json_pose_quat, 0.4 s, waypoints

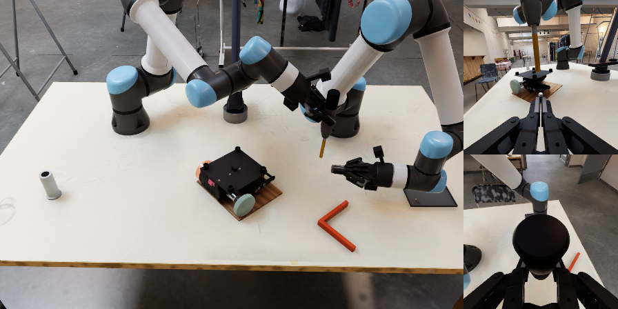R 432 261 311, 14 77 -63, 98 -18 0, 33. L 442 327 118, -17 -98 -2, -98 17 -8, 2. Camera 1334 13 937, -76 -2 -65, -2 100 0
{"right": {"position": [0.432, 0.261, 0.311], "rotation": [0.276, -0.691, -0.580, -0.332], "gripper": 0.033}, "left": {"position": [0.442, 0.327, 0.118], "rotation": [0.517, 0.435, -0.565, 0.473], "gripper": 0.002}}

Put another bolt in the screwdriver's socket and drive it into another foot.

{"right": {"position": [0.432, 0.261, 0.312], "rotation": [0.275, -0.691, -0.580, -0.332], "gripper": 0.023}, "left": {"position": [0.437, 0.288, 0.126], "rotation": [0.548, 0.449, -0.534, 0.461], "gripper": 0.000}}
